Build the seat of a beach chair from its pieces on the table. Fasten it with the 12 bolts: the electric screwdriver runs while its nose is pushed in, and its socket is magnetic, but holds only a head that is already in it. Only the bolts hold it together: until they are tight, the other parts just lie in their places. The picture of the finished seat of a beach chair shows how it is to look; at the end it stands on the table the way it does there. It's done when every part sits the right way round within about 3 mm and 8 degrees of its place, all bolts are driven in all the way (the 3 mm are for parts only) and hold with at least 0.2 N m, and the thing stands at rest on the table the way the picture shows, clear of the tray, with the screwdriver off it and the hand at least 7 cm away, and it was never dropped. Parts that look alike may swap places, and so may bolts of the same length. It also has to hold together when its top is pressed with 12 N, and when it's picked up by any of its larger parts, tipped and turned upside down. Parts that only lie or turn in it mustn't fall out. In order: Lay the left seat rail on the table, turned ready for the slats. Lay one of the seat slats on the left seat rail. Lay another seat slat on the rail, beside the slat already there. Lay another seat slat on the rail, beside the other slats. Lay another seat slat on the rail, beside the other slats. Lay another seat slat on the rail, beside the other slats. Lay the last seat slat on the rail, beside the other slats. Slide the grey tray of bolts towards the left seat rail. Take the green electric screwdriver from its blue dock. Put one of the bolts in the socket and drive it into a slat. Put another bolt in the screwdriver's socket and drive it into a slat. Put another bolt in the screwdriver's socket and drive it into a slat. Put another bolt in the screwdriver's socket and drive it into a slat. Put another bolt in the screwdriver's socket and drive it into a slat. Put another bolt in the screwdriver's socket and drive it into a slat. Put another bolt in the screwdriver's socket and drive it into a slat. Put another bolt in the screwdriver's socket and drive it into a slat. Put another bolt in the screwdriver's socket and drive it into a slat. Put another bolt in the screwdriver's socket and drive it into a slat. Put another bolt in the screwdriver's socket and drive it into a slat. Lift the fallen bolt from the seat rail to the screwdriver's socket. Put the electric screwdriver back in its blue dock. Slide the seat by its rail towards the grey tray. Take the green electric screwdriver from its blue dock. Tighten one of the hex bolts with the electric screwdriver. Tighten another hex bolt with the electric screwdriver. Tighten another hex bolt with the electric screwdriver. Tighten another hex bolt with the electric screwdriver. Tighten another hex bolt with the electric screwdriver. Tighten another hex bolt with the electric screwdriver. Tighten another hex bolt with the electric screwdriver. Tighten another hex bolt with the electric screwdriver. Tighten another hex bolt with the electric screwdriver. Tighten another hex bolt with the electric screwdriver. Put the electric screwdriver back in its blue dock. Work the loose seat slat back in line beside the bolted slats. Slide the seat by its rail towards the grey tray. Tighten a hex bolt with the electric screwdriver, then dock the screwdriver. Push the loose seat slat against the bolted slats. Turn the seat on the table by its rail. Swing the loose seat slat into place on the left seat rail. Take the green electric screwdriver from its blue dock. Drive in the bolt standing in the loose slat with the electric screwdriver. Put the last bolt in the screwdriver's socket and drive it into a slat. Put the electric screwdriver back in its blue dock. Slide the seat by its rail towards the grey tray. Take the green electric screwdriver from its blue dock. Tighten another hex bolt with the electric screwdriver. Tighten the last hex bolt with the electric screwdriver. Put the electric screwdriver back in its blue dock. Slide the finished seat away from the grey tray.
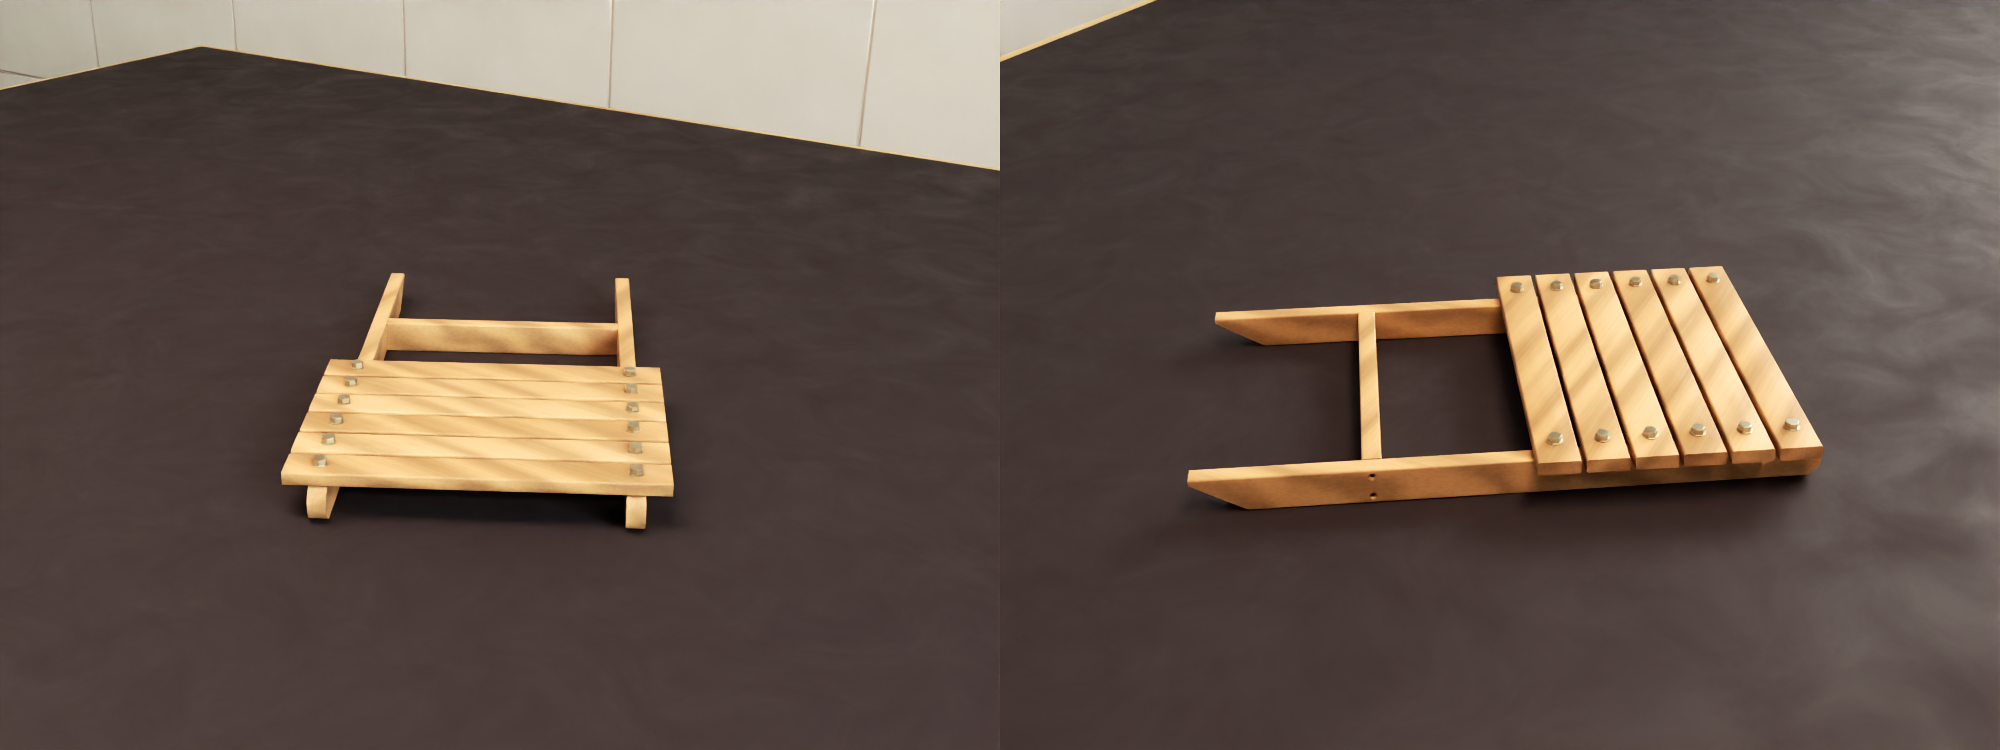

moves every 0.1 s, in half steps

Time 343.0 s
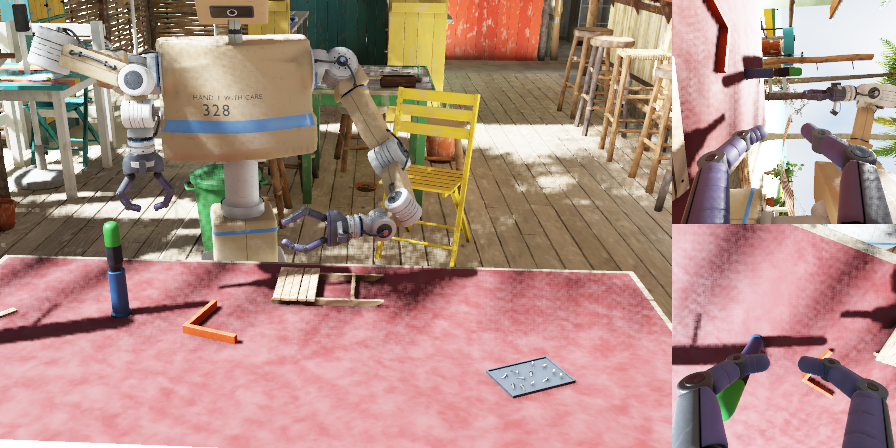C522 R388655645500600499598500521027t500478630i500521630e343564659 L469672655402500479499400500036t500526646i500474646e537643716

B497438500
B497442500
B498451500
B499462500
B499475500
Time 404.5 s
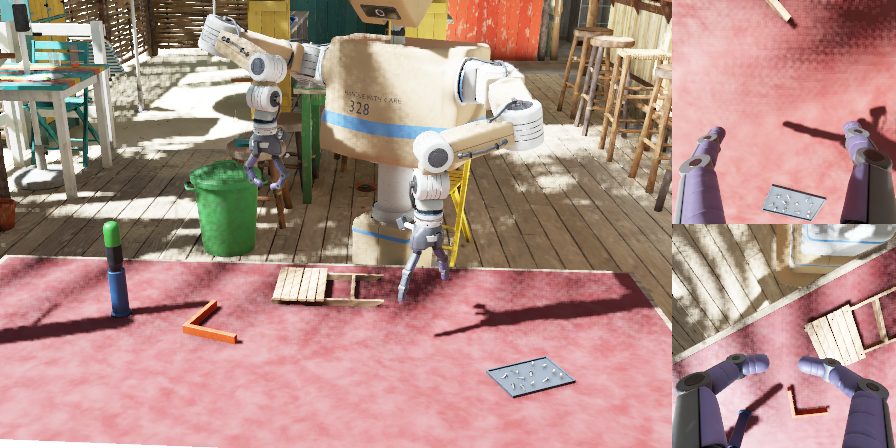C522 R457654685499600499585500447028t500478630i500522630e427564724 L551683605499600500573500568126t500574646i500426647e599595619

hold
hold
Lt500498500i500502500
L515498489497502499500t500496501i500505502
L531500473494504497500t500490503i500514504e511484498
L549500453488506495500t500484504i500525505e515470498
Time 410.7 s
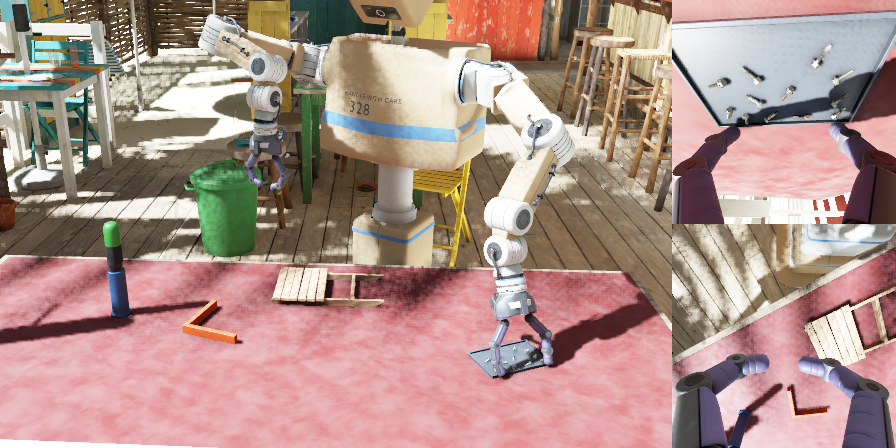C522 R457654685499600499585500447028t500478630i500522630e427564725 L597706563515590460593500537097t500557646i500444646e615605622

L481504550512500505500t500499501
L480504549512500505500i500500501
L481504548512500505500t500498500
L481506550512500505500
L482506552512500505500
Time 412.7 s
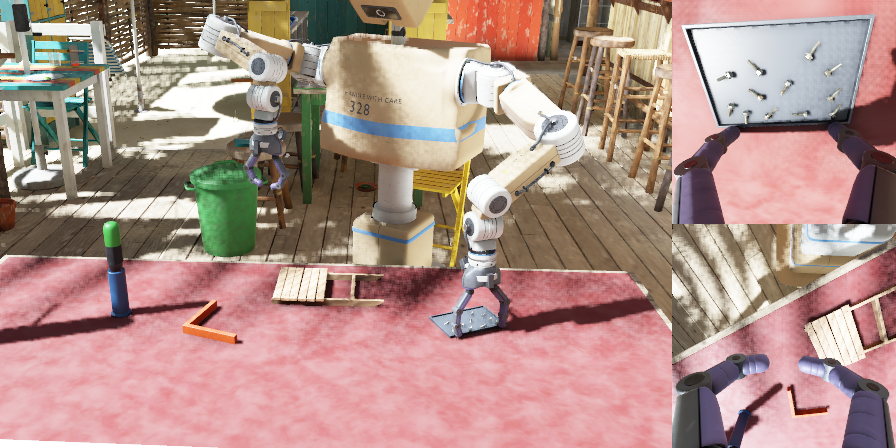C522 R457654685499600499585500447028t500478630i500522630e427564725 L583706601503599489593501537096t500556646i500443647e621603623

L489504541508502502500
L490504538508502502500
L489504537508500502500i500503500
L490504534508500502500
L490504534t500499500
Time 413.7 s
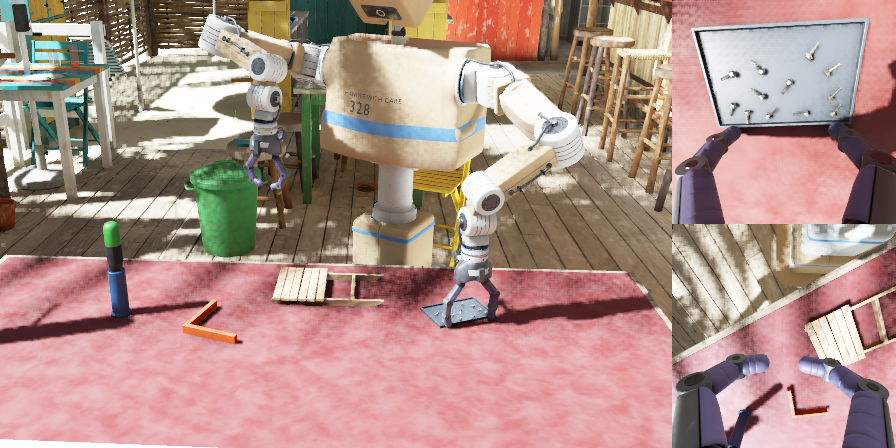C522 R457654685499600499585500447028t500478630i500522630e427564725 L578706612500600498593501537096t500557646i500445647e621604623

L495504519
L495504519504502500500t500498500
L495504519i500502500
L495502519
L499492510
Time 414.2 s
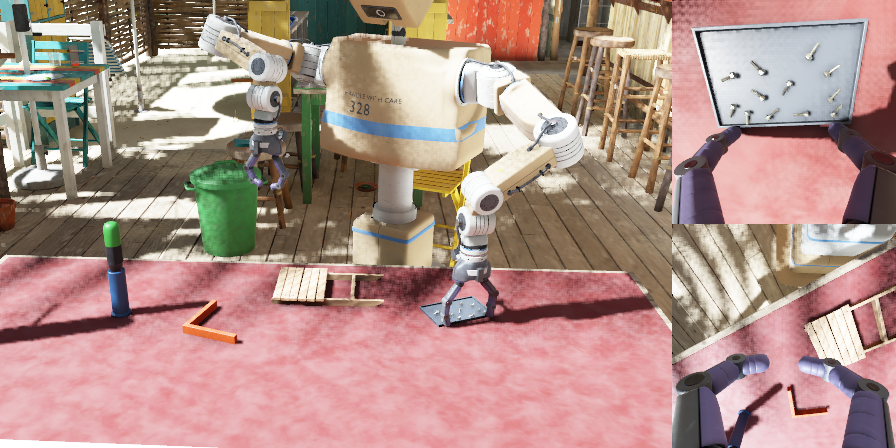C522 R457654685499600499585500447028t500478630i500522630e427564725 L578706613500600499593500537096t500557646i500445646e621604623

L503478498i500501501
L507458492t500498500
L505440493t500501500i500499500e510464497
L502440499t500501500
L500446500
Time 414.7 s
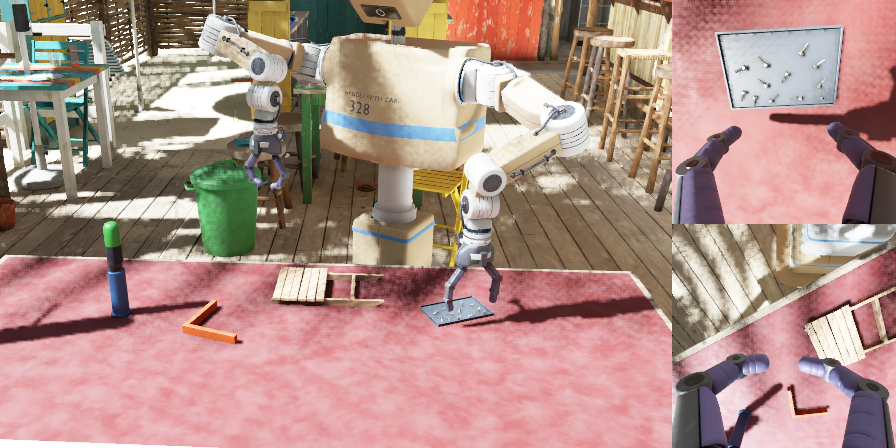C522 R457654685499600499585500447028t500478630i500522630e427564724 L579695611500600500593500536095t500556646i500445647e624598623

L499458503i500499500
L499466503
L502480503
hold
hold
hold
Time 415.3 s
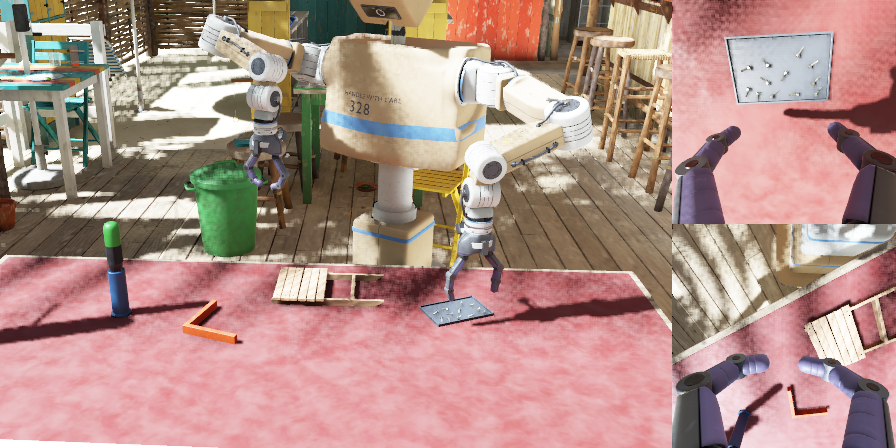C522 R457654685499600499585500447028t500478630i500522630e427564724 L579690611500600500593500536096t500556646i500444647e625595623

hold
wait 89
B500499501
B502493506
B505483515
B509472526
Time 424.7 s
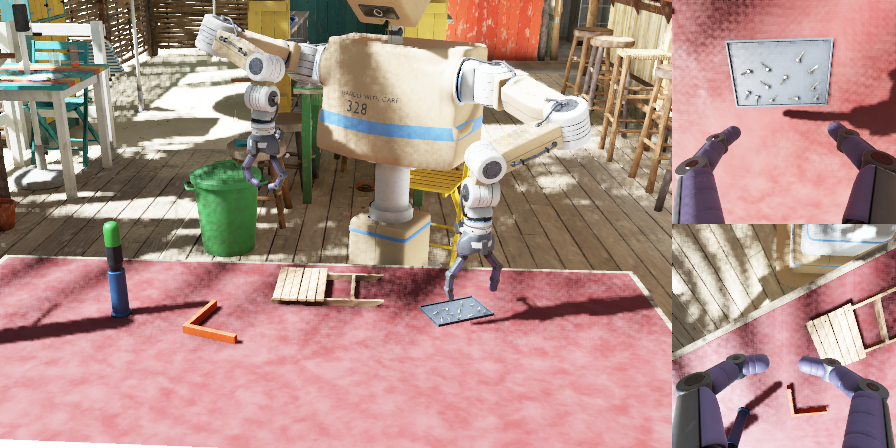C522 R455654684499600499586501449028t500478630i500522630e424564723 L578690613500600500592500539096t500556646i500444647e624595625

B513462536
B516453544
B518447550
B520441555
B522436559
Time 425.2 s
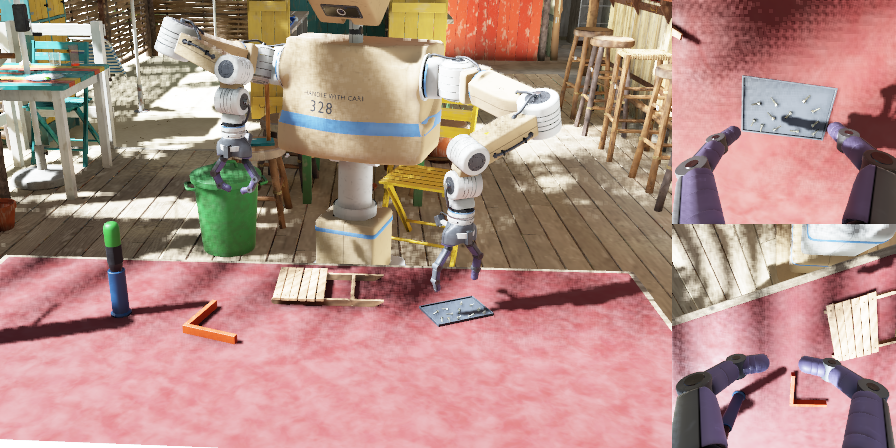C522 R437654675499600499594501465028t500478630i500522630e402564709 L571690627500600500584500555096t500556646i500444647e615595644

B524434562
B523435561
B522437559
B521440556
B519446550
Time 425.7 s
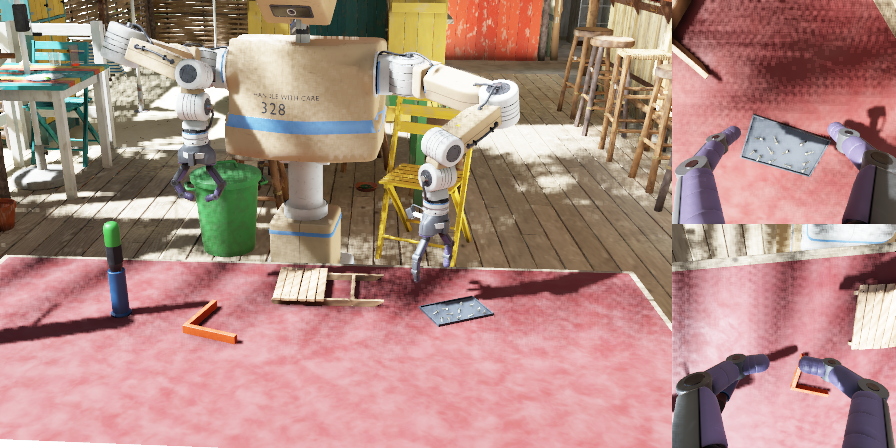C522 R417654659500600499599500485028t500478630i500522630e376564685 L558690641500600500570500571096t500556646i500444647e598595668

B515454542
B512463534
B509472526
B505482516
hold
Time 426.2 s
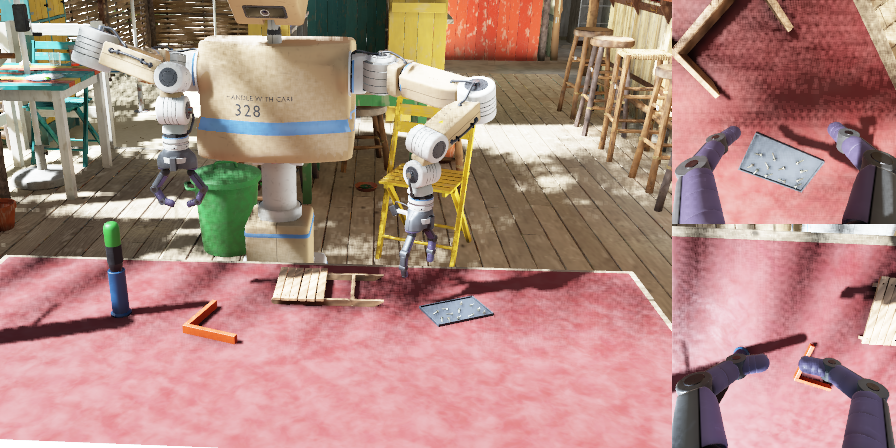C522 R409654651500600499600500495028t500478630i500522630e364564670 L552690646500600500563500578096t500556646i500444647e587595679

hold
hold
hold
hold
hold
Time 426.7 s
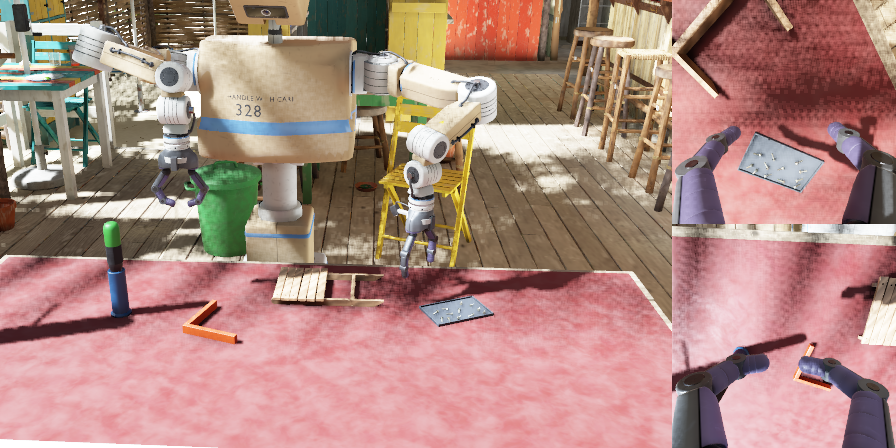C522 R410654651500600499600500495028t500478630i500522630e364564670 L552690646500600500563500577096t500556646i500444647e586595679

hold
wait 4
Rt500499501i500500501
Rt500492508i500508508
Rt500475516i500526516
Rt500462516i500540516
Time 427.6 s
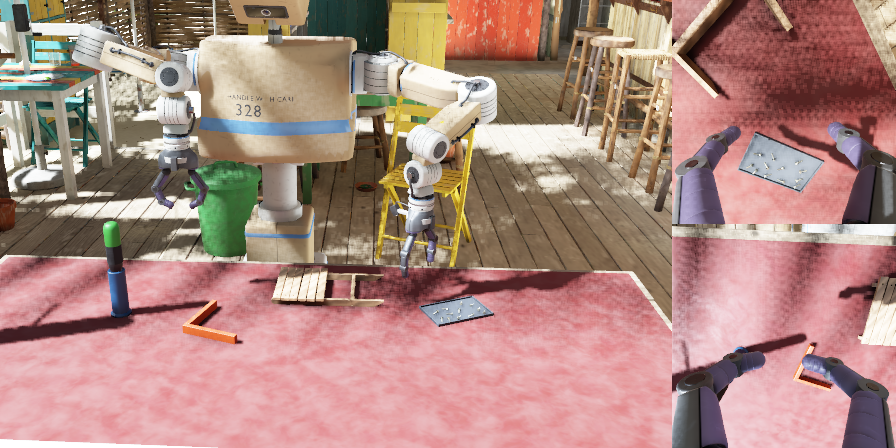C522 R410654651500600499600500495045t500469639i500530639e364564670 L552690646500600500563500577096t500556646i500444647e586595679

Rt500459508i500543508
Rt500476501
Rt500485498i500515498
Ri500505499
hold
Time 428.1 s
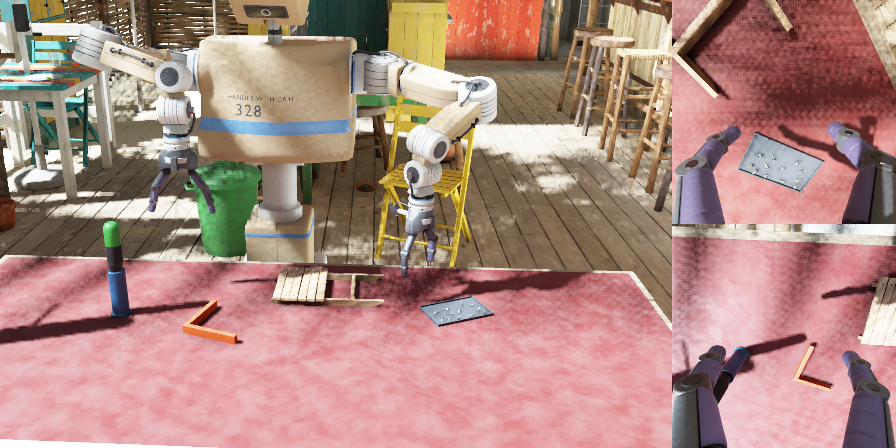C522 R410654651500600499600500495126t500427646i500574647e364564670 L552690646500600500563500577096t500556646i500444647e586595679

hold
hold
hold
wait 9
R496492500500502500500t500508500i500491500 L497492502
R483474491500512500500t500506501i500494502e498474513 L489474502
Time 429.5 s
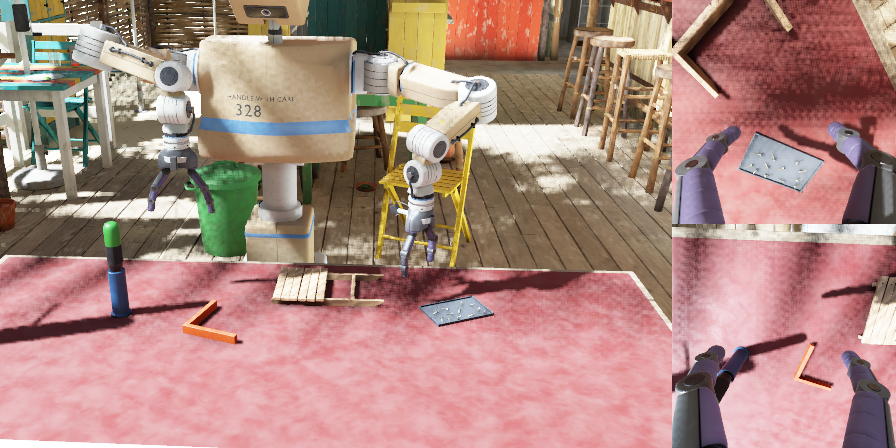C522 R409653650500600499600500494123t500430647i500569647e364564670 L552689646500600500563500577096t500556646i500444647e586595679

R469456479500526500500t500510503i500485504 L478460501
R451446464500544500500t500517503i500474504 L453454502e477470472
R436448454500560500500i500474503e479472524 L429456502e459458457
R424464445500572500500t500518501i500472500 L414462503e445456449
R421478439500576500500t500515499i500477497 L411468503e439464450
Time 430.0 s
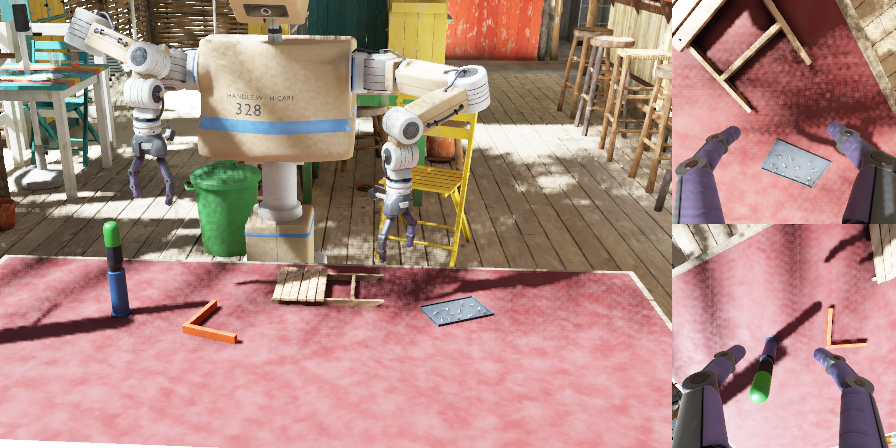C522 R395642639500600500585500447070t500451650i500538651e359556676 L536679646500600499563500577096t500556646i500444647e579587671

R419492436500574500500t500515498i500481496 L414472503e435466452
R421498435498568501500t500501496i500509496 L421476504
R432498442497554502500t500498497 L430476503
R448506458499538503500 L446484506
R465510472498524501500 L461486504e467490482
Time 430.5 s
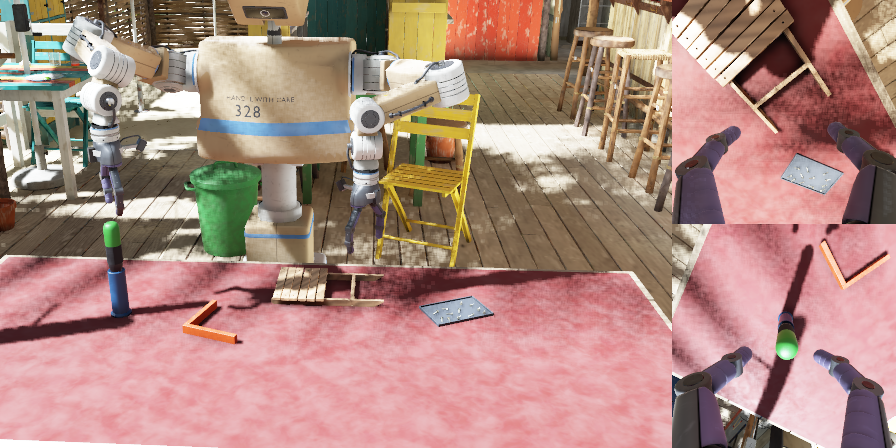C522 R377643624500600501549501413068t500457646i500541647e359561674 L518674647500600500563500577096t500556646i500444647e565582662

R479514484498514501500 L473490502
R493508495498506501500 L487494501
hold
hold
R502496503498500501500 L502498503
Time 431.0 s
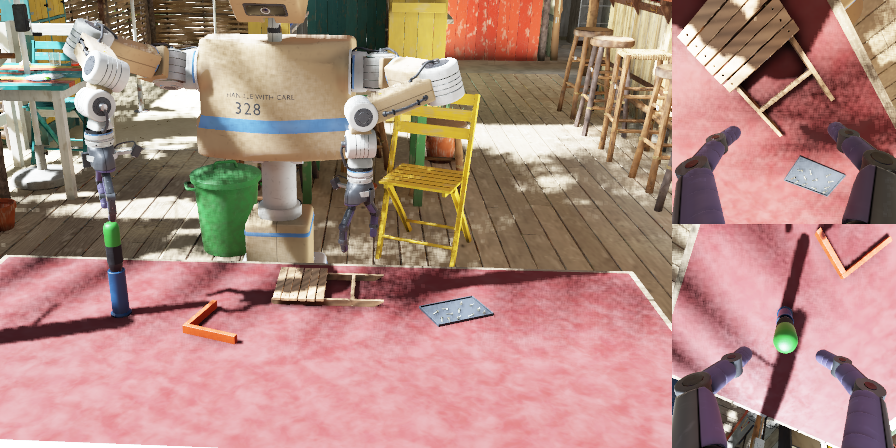C522 R375645623500600500546500411069t500457646i500543646e359562673 L516673646500600500563500577096t500556646i500444647e562580660

hold
L499498503
hold
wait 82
R502516503
R502542503
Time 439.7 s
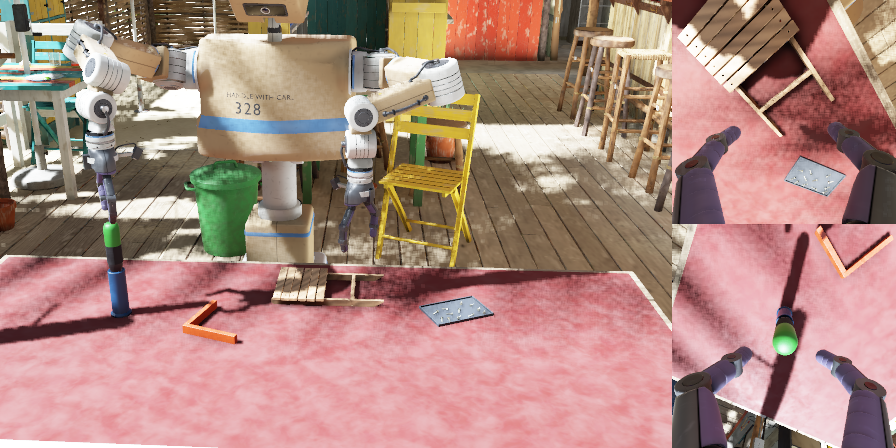C522 R376647623499600500546500411069t500457646i500543646e359562673 L516673646500600500563500577096t500556646i500444647e562580660

R499566503
R497578499t500504500i500496500
R498578501t500505500i500493500
R500572504t500512499i500483498
R500558504t500518497i500474495
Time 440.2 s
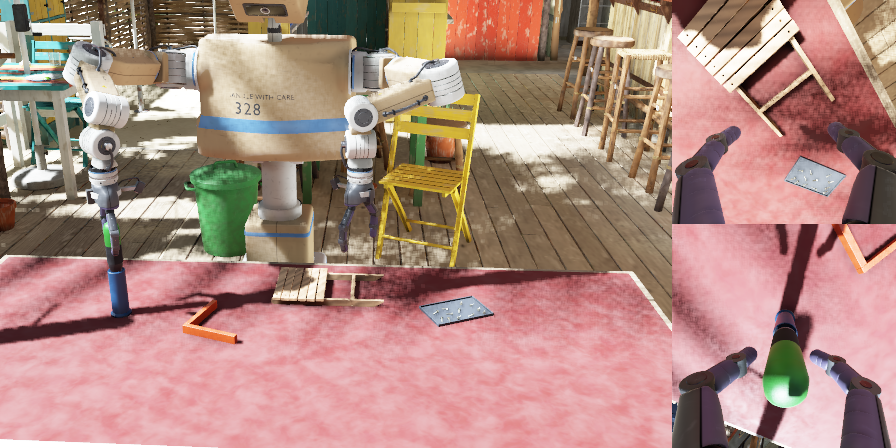C522 R375667622499600500546500411051t500465645i500532646e358574670 L516673646500600500563500577096t500556646i500444647e562580660

R502542503t500524495i500468491
R501524502t500497501i500506502
Rt500490502i500515504
Rt500488503i500518505
R501498502t500495501i500509501
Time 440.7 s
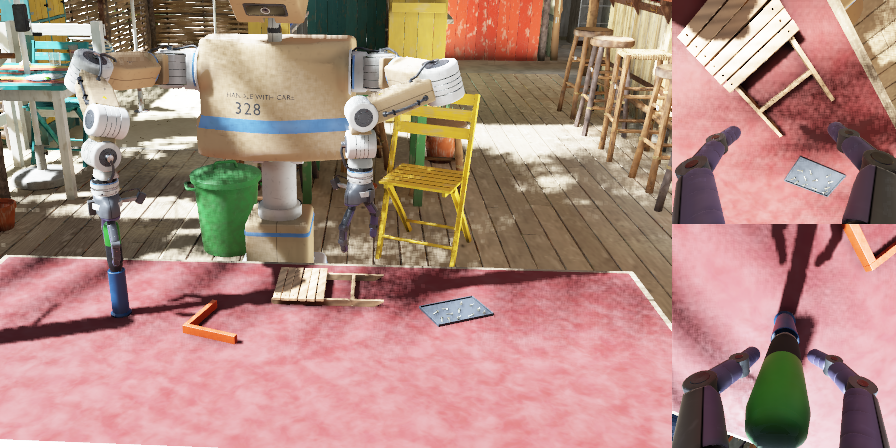C522 R375672622499600500546500411055t500464646i500536647e359578669 L516673646500600500563500577096t500556646i500444647e562580660

Rt500499500i500501500
Rt500502499
Rt500503500i500497500
R503500505t500504500i500495499
R506506506t500510498i500485497
R507510505t500516496i500477494
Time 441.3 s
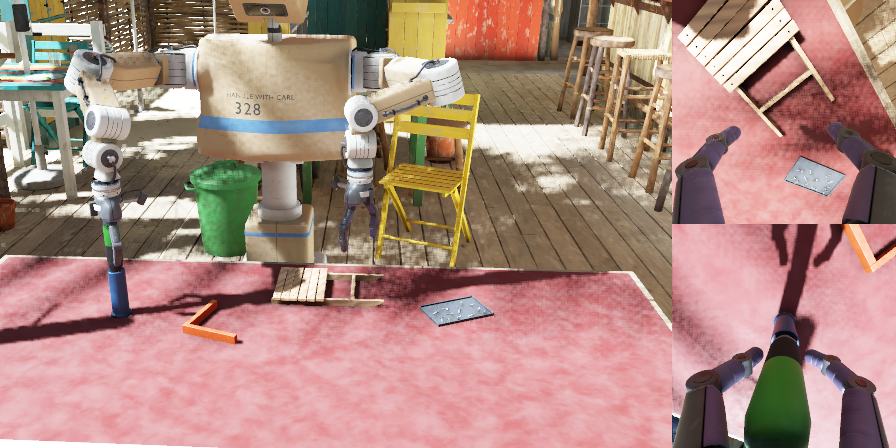C522 R376673623499600500546500411039t500472645i500527645e359579669 L516673646500600500563500577096t500556646i500444647e562580660

R505510504t500516496i500477494
R502506503t500496502i500506502
R501506502t500494502i500508503
R501508502t500494502i500510503
R499502503i500505501
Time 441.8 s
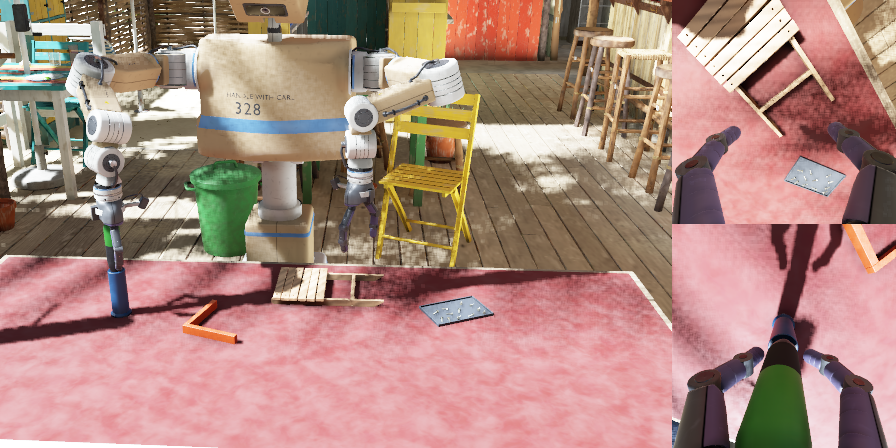C522 R376675622499600500546500411044t500470646i500530647e359580668 L516673646500600500563500577096t500556646i500444647e562580660

Rt500499500i500501500
Rt500501500i500498500
hold
Ri500499500
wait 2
R502496503
R499496503
R498496504
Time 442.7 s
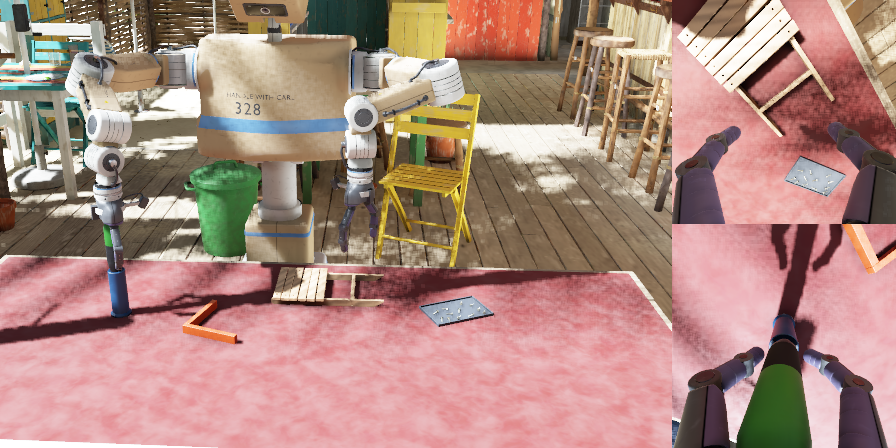C522 R376675622499600500546500411042t500470646i500529647e359580668 L516673646500600500563500577096t500556646i500444647e562580660

hold
R500498504
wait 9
R499496503
hold
hold
R499498503
hold
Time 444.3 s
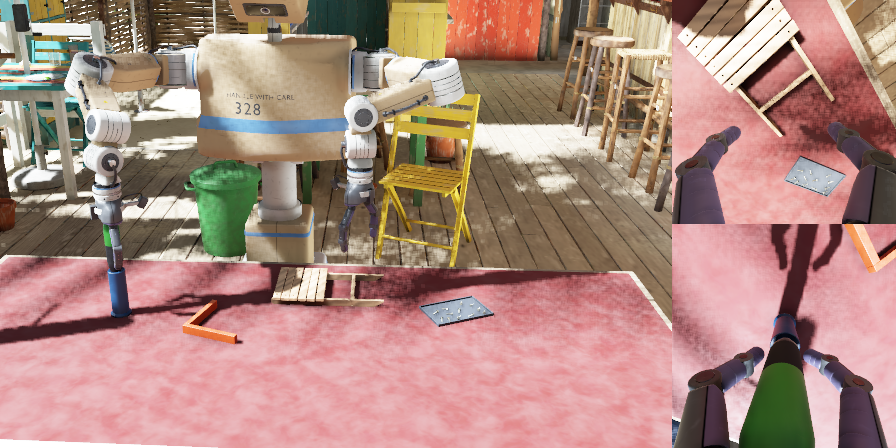C522 R376675623499600500546500411042t500470646i500529647e359580669 L516673646500600500563500577096t500556646i500444647e562580660

hold
R502498503
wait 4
R499498503t500501500i500499500
R499500503
R499502503t500506500i500494500
hold
Rt500506500i500494500
Rt500501500i500494500
Rt500508497i500488496
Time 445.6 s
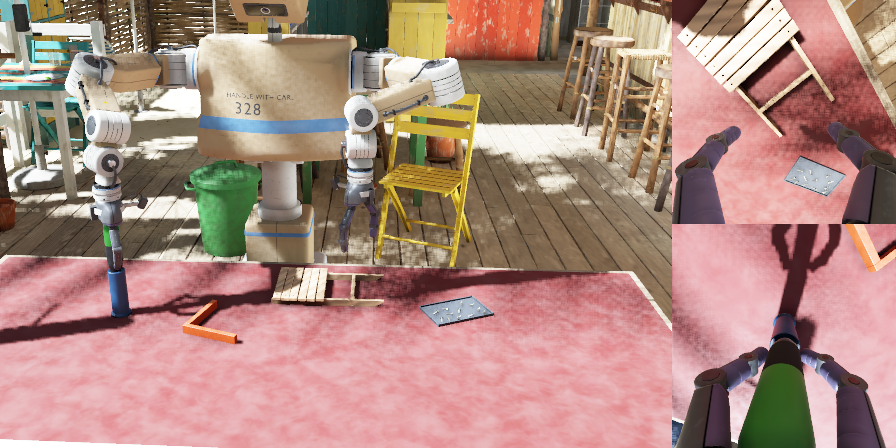C522 R376675622499600499546500411032t500475646i500524647e359580668 L516673646500600500563500577096t500556646i500444647e562580660

Rt500519493i500473489
Rt500528487i500461479
Rt500528487i500461479
Rt500528487i500460478
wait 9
R502492503
R501472502e506480499
R501446502
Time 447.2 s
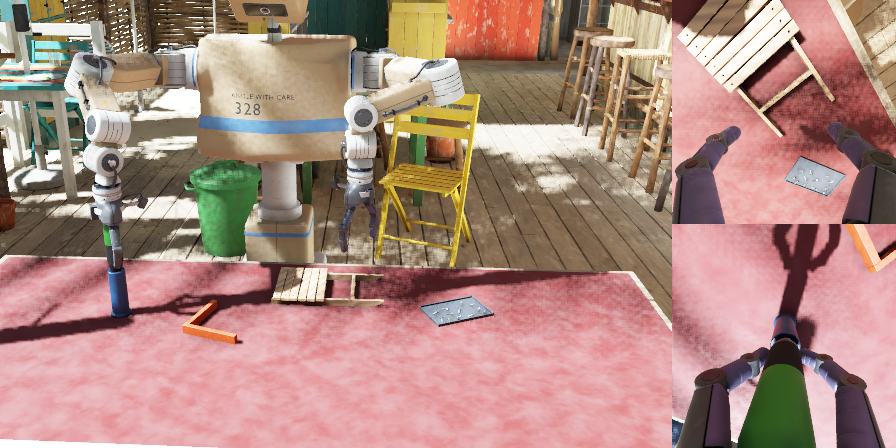C522 R376674623499600500546500411028t500478645i500523647e359579669 L516673646500600500563500577096t500556646i500444647e562580660

R502420503
R503410505
R504404502
R502408503
R502418503
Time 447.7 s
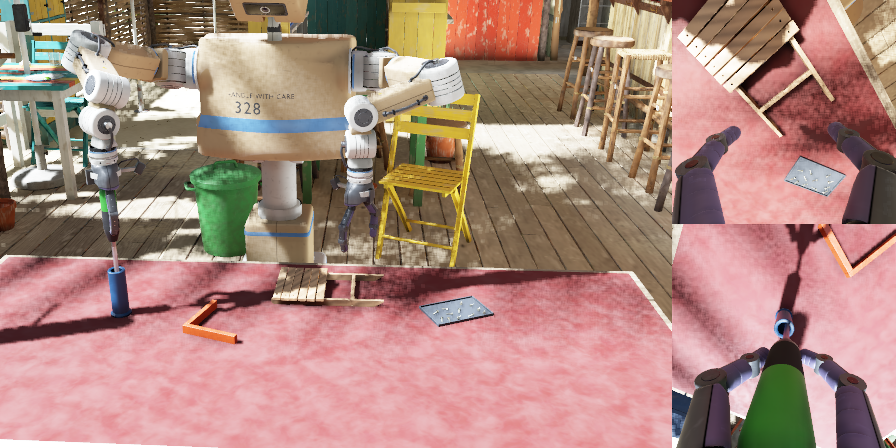C522 R376655623500600499546499411028t500478645i500523647e358567672 L516673646500600500563500577096t500556646i500444647e562580660

R501426502e522458506
R499446503
R500460504e520470502
R500476504
Rt500527488
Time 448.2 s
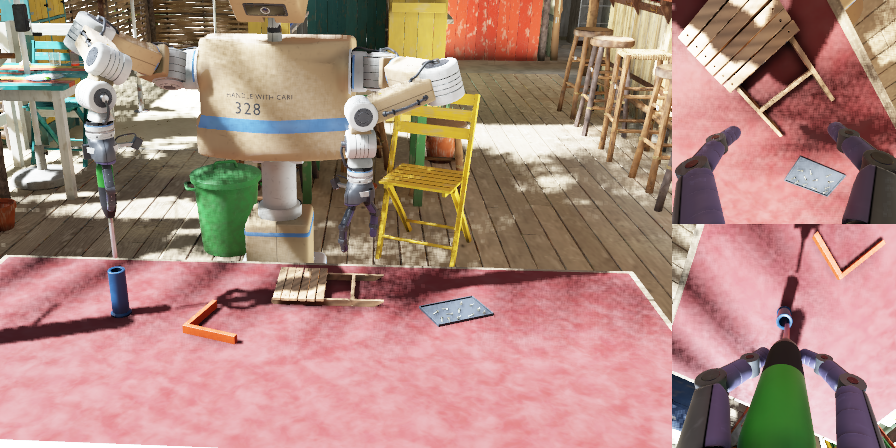C522 R376640623500600499546500411028t500478645i500523647e360558674 L516673646500600500563500577096t500556646i500444647e562580660

hold
hold
R502496503
hold
hold
hold
hold
hold
hold
hold
hold
hold
hold
hold
hold
hold
hold
hold
hold
hold
hold
hold
hold
hold
hold
hold
hold
hold
hold
hold
hold
hold
hold
hold
hold
hold
hold
hold
hold
hold
Ri500459477
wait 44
R512494509500496500500 Lt500488500i500511500
R532494519499490498500 Lt500488499
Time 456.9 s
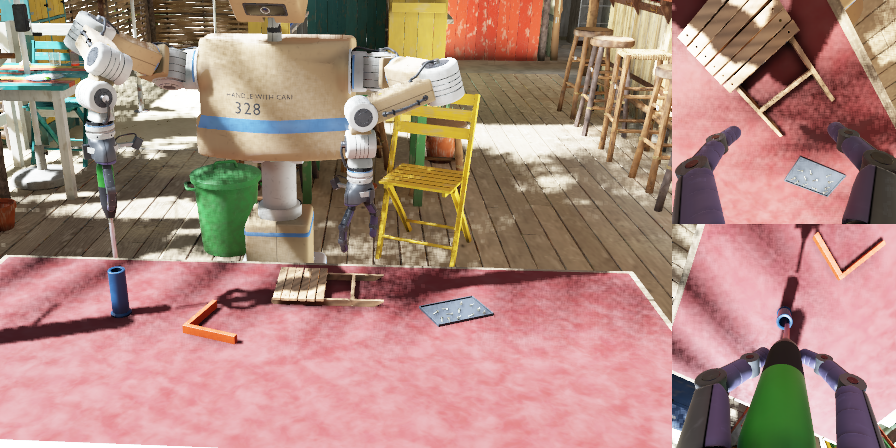C522 R377640623500600500547500412028t500478645i500523647e360558674 L516673646500600500563500577092t500554646i500446647e562580660

R557494527500482496500 Lt500489499i500511499
R578492536499470494500 Lt500495498i500511491
R593494541499460494500 Lt500497497i500512487
R593494541498454492500e520492495 Lt500496495i500512486
R597496543498448489500 Lt500493492i500510491
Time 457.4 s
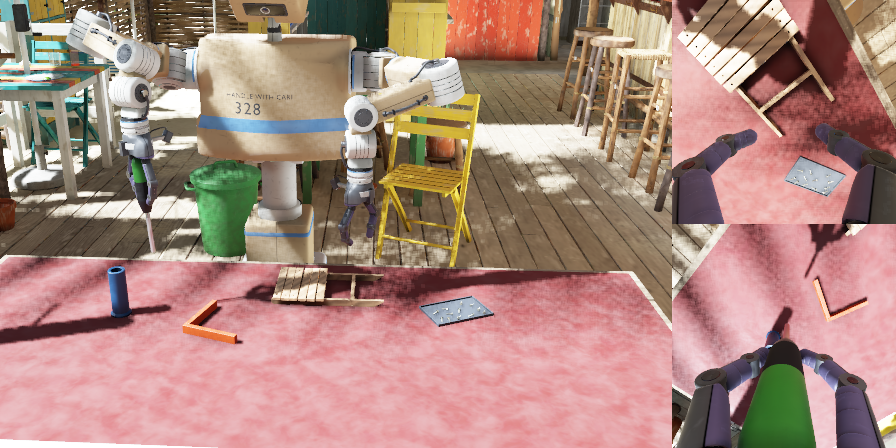C522 R397640631504600499570496429028t500478645i500523647e362556674 L516673646500600500563500577058t500541642i500466635e562580660

R594496543497446488500 Lt500488488i500510496
R595496544496444489500 Li500509498
R598496545494444490500e532494488 Lt500494494i500513499
R598496542494448490500 Lt500496498i500511500
R595494540494454490500 Lt500496499i500505500
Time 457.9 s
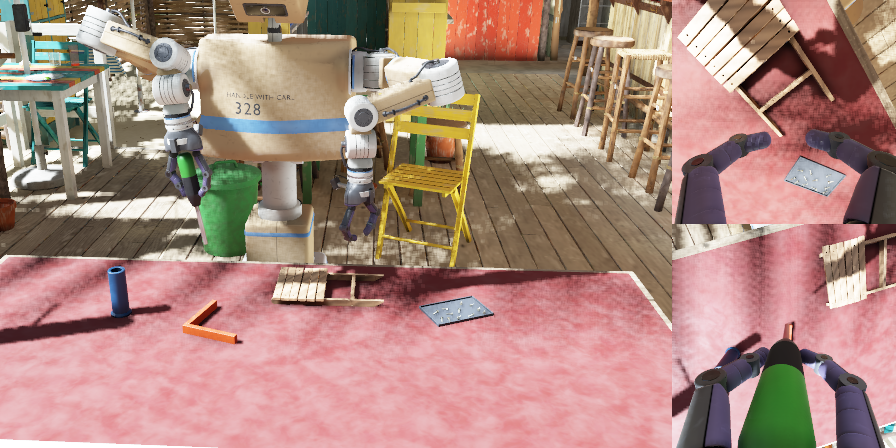C522 R422640641514599499594487470028t500478645i500522647e369555672 L516673646500600500563500577030t500529630i500482631e562580660

R584494537494462490500t500526489 Lt500495500i500504500
R570492533493470492500e537496492 Lt500496500
R555494528497480495500 Lt500494500
R542492520498488497500 Lt500495500
R523494512499492498500 Lt500495500
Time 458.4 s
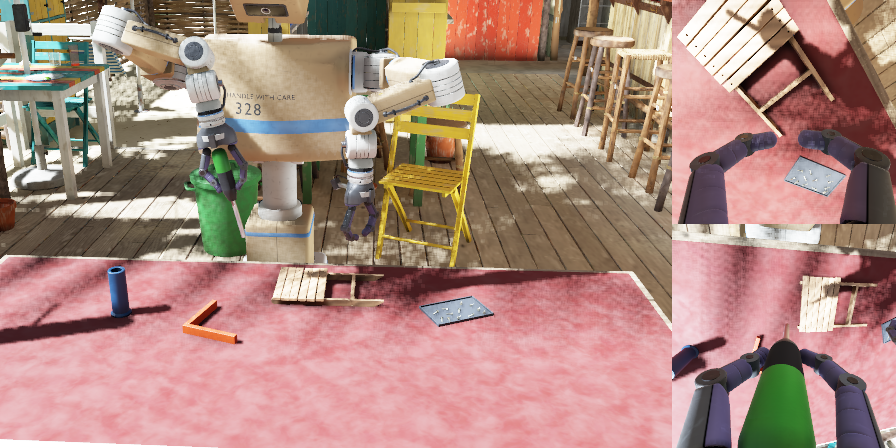C522 R440640649519598499598481494028t500478646i500522647e378554670 L516673646500600500563500577019t500521630i500485631e562581660

R508496507499496498500 Lt500495500
Lt500495500
Lt500500499i500502499
Lt500498498i500507497
Lt500496497i500510495 B500501500
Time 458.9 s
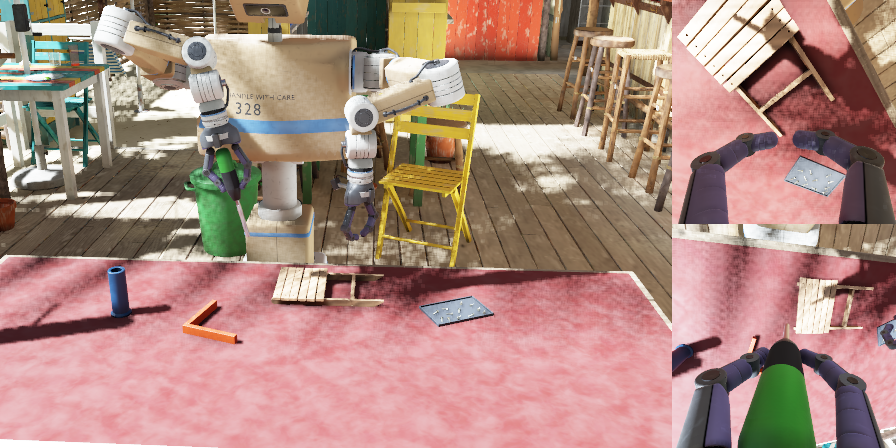C522 R441640649520598499598480496028t500478646i500522647e378554670 L516673646500600500563500577013t500517629i500487630e562581660

Li500508496 B500508500
Lt500500501i500495502 B500521500
Lt500502503 B500535499
R511494503 B500546499
B500555499
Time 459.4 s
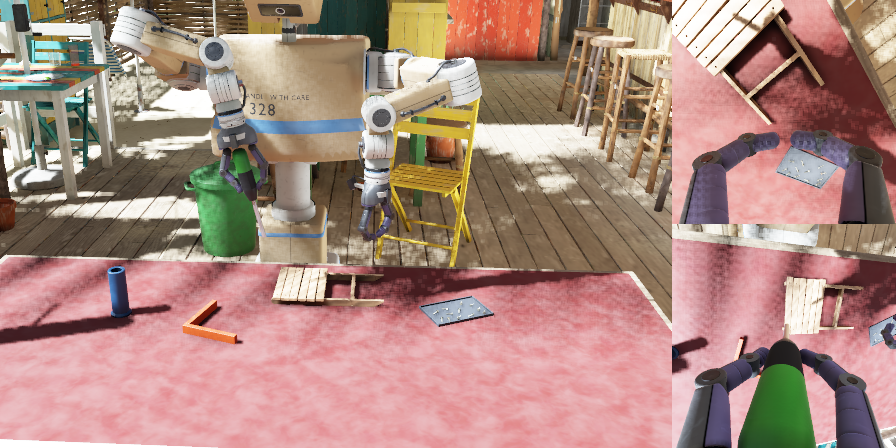C522 R454640649520598499598480495028t500478646i500522647e392554669 L529673646500600500563500577011t500515630i500487630e575581660

B500562500
B500563500
B500560499
B500557499
B500547500
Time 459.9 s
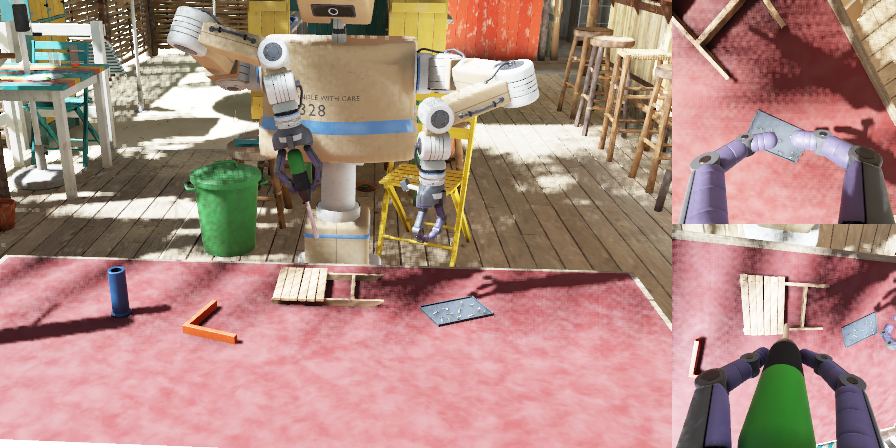C522 R485640647520598498598480495028t500478646i500522647e422554668 L560673644500600500564500577012t500515631i500486630e606580657

B500534500
B499520500
hold
hold
hold
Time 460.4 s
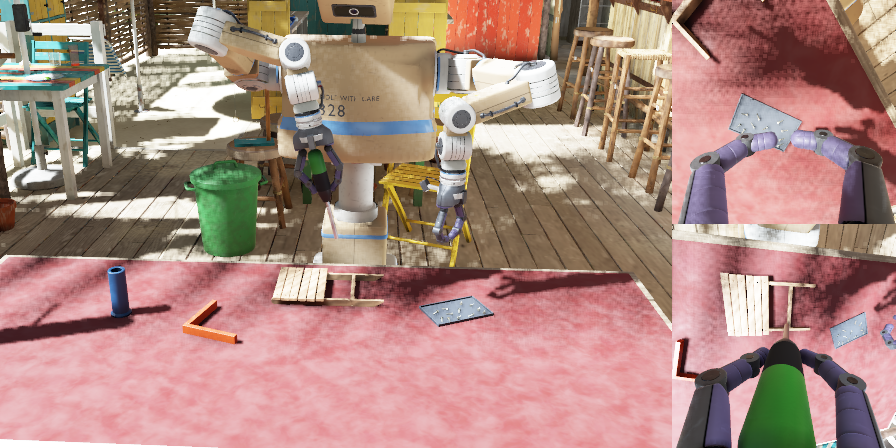C522 R494640647520598498598480495028t500478646i500522647e431554668 L569673644500600500564500577012t500515631i500486630e614580657

hold
hold
hold
hold
hold
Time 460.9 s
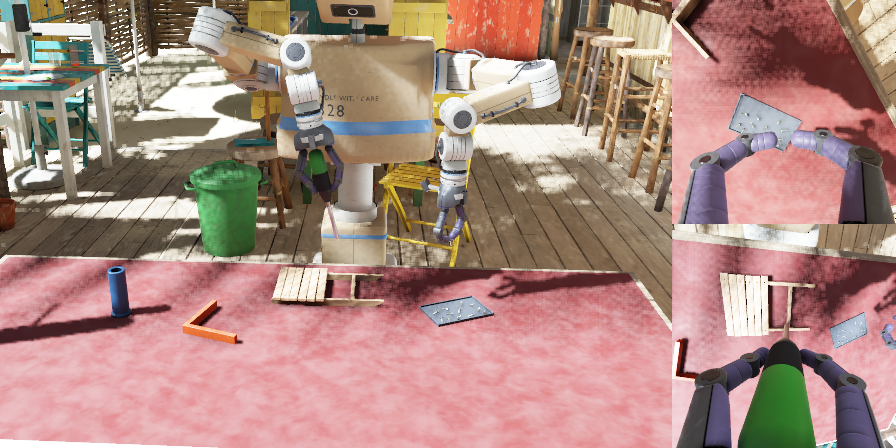C522 R494640647520598498598480495028t500478646i500522647e432554667 L569673644500600500564500577012t500515631i500486630e615581657

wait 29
Ri500459476
hold
hold
hold
hold
hold
hold
hold
hold
hold
hold
hold
L498498501t500499499i500501500
R499504503 L494498490500504500500e488492495
R501512502 L489500476500510500500i500500501e476484491
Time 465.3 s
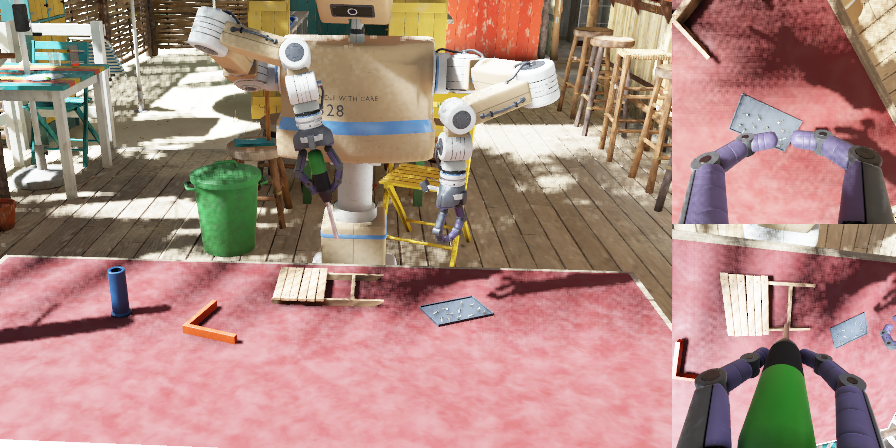C522 R494640647520598498598480495028t500478646i500522647e432555667 L569673643500600500564500576011t500514630i500487630e614580657

R501516502 L485506467500524500500t500497499i500502499
R500512500 L484516465500540500500t500496498i500505497
L484528465500560500500t500494497i500509495
R499498503 L484536465498578501500t500496498i500506497
L484542468498590501500t500497499i500504498e460514486
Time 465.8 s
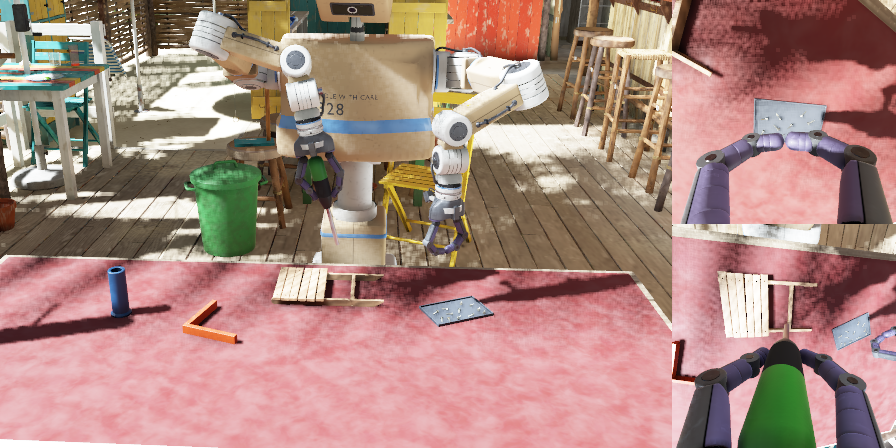C522 R495643646520598498598480495028t500478646i500522647e432556666 L565679633500600501590500543000t500509627i500493627e606581654

L486546471498594501500t500504503i500496504
L487546473498596501500t500503503
L490548475498596501500
L491552477498590501500t500500501e465540492
L491552480498582501500e470550496
